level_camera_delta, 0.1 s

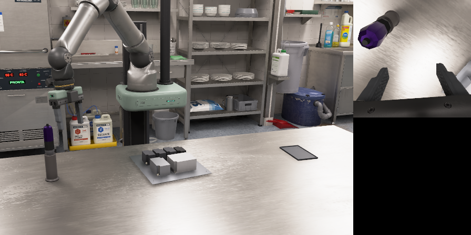R -362 386 1199, 12 99 -8, 55 0 83, 76. Base. Camera 595, 0 29 96, 100 -2 0

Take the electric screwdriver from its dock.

R462480491505531506500
